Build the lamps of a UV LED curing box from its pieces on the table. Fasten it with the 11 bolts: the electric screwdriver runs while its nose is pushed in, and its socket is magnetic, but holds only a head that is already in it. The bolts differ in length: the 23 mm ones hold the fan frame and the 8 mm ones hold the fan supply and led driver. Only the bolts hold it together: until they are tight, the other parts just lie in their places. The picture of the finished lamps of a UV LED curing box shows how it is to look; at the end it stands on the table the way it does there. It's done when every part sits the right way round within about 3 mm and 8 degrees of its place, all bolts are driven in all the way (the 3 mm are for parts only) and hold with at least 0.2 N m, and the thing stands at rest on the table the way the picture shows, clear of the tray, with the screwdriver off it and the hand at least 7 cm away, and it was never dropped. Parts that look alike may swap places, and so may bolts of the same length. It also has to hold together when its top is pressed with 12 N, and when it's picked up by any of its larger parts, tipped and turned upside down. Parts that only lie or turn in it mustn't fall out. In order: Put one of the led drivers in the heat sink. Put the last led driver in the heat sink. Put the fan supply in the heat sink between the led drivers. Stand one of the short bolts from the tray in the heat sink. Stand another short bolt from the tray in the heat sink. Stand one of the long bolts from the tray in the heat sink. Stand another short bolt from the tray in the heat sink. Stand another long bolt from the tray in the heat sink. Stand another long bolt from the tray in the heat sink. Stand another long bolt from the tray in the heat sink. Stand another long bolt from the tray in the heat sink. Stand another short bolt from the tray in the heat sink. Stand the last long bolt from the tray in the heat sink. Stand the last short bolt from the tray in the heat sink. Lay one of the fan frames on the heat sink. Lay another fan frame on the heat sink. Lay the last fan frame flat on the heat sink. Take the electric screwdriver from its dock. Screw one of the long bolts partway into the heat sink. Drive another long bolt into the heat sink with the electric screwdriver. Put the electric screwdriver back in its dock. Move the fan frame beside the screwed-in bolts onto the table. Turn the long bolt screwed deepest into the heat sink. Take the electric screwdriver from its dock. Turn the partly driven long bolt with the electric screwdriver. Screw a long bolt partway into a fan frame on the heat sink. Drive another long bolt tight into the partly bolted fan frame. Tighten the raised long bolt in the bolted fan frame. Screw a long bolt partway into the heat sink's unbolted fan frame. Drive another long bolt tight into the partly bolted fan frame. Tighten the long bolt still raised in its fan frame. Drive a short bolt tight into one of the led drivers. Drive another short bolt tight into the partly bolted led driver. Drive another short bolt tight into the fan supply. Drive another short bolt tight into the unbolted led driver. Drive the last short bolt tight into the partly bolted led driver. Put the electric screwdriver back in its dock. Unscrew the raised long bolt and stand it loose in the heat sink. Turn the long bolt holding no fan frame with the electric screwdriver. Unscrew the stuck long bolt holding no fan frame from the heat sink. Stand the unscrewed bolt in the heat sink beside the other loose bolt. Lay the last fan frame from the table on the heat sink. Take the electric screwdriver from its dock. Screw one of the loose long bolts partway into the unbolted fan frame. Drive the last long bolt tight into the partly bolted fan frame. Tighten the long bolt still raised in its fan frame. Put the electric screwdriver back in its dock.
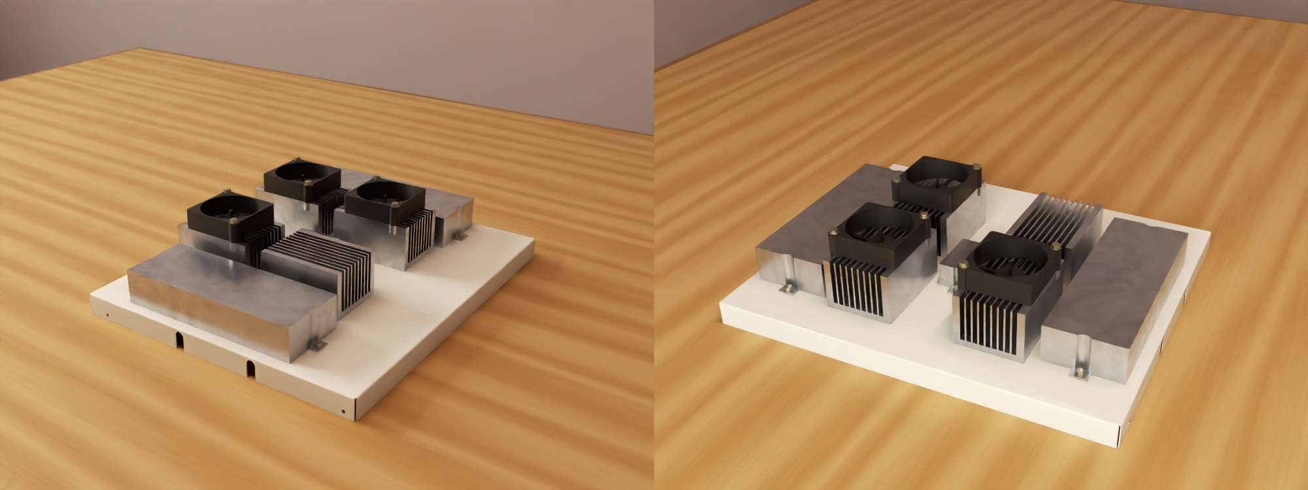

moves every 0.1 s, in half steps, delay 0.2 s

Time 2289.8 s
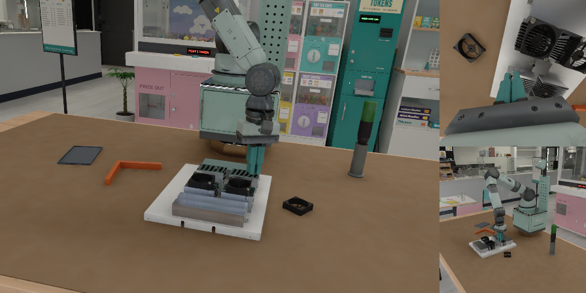C519 R526586456500600499407500463006e479466482

hold
hold
hold
hold
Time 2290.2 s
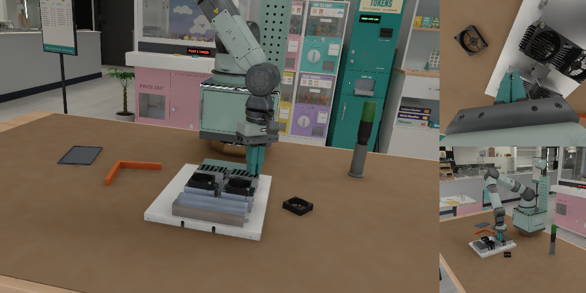C519 R526586456500600500409500458006e478466482

hold
hold
R497500502501502502515
R497500502501502502505
